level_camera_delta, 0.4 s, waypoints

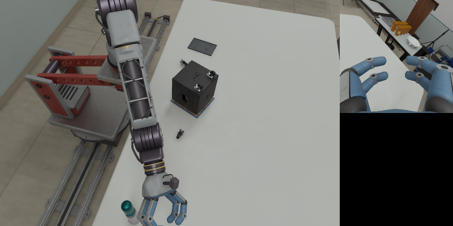R -8 730 99, 21 43 -88, -78 -47 -42, 37, tips 18 -27 131, 18 26 131, -18 26 131, -18 -26 130. Base. Camera 1001, 0 84 54, 100 0 0

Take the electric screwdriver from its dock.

R481493513507470551531t500483515i500515514m500518515r500483516 B500500500
